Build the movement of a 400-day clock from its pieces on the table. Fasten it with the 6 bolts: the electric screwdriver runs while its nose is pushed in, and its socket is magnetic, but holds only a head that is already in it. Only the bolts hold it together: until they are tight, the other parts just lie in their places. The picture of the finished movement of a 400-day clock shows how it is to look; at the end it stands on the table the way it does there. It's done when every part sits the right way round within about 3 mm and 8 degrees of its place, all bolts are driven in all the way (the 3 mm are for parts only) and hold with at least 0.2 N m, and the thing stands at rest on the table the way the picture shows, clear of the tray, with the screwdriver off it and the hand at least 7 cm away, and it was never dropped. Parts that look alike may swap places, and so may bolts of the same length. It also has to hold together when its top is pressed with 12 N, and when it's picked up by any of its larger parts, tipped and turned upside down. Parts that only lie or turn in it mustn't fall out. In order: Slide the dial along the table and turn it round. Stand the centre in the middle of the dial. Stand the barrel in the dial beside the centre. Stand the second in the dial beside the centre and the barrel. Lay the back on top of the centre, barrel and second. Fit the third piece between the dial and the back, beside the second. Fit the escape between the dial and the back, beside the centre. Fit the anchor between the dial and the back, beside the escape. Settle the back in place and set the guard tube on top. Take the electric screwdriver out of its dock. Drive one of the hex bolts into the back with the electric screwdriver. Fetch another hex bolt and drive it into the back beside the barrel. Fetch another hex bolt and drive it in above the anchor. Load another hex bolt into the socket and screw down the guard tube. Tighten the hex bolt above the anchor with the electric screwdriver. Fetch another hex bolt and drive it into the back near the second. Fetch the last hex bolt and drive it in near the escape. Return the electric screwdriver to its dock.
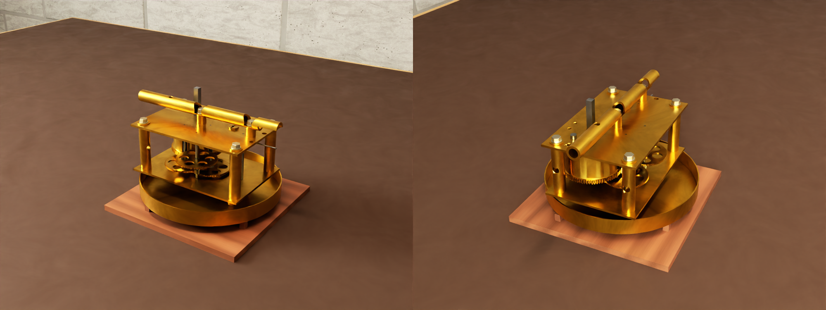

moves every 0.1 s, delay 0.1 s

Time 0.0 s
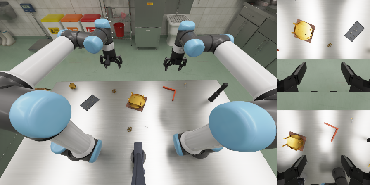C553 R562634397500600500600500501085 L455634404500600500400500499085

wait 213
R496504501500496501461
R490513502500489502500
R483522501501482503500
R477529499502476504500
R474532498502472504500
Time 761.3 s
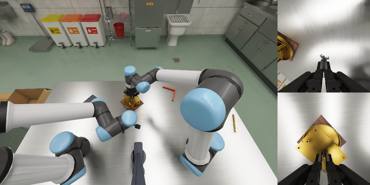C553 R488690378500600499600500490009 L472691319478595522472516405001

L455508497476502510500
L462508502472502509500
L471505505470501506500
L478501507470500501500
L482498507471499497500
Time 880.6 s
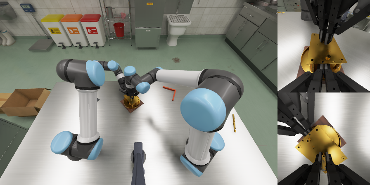C553 R487690378500600500600500495009 L479700390542545421416485447001

L499501499503498497500
L499501499502497498500
hold
hold
hold
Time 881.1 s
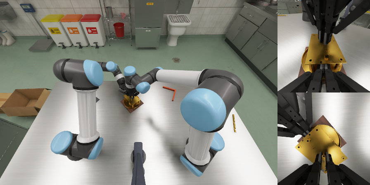C553 R487690378500600500600500495009 L479700390546546424417491445001

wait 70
L500501500502500499500
L500501499503499498500
L500501499503499498500
L500501499503500498500
hold
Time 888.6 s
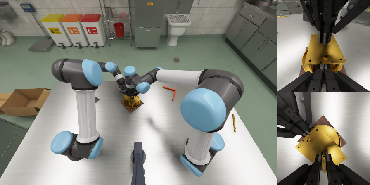C553 R487690378500600500600500495009 L478700390548547426418494444001

L500501500501500499500
hold
hold
hold
hold
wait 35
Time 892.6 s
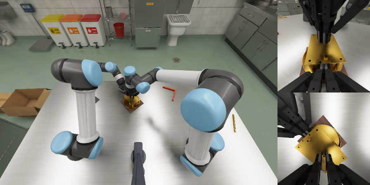C553 R487690378500600500600500495009 L478700390548547426417496444001

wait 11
L500501499502498500500
L499501497503496499500
L499501497503496498500
hold
L501501498500499500500
hold
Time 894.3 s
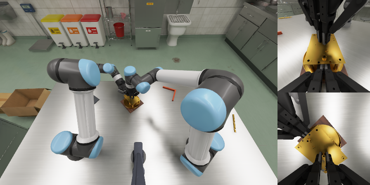C553 R487690378500600500600500495009 L478700390552549430420499440001

hold
hold
hold
hold
hold
hold
hold
hold
hold
hold
hold
hold
hold
hold
hold
hold
hold
hold
hold
hold
hold
hold
hold
hold
hold
hold
hold
hold
hold
hold
hold
hold
hold
hold
hold
hold
hold
L501501498
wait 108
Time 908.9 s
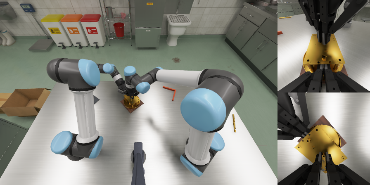C553 R487690378500600500600500495009 L478700390553549430421499439001

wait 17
L500502499500498499500
L500502499499496498500
L500502498499495499500
L499502498500494500500
hold
hold
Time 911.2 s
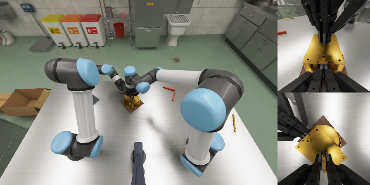C553 R487690378500600500600500495009 L478700390559547434425500433001

hold
hold
hold
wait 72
L501501498501500500500
hold
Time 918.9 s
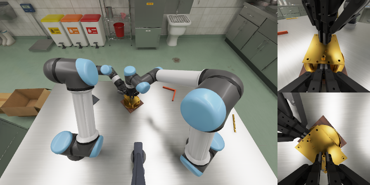C553 R487690378500600500600500495009 L478700389559547435426500433001

hold
hold
hold
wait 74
L502502499500501500500
hold
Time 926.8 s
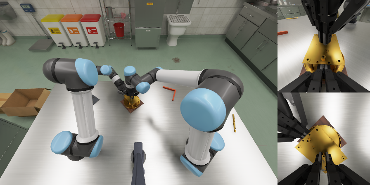C553 R487690378500600500600500495009 L478700389560548435426501433001

hold
hold
hold
hold
hold
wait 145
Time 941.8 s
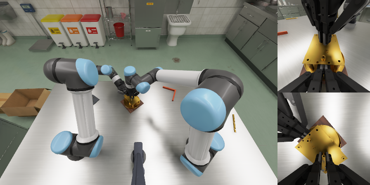C553 R487690378500600500600500495009 L478700389559547435426501433001

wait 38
L501502499500501500500
L501502499500502500500
L501502499500502501500
L501502499500502501500
hold
hold
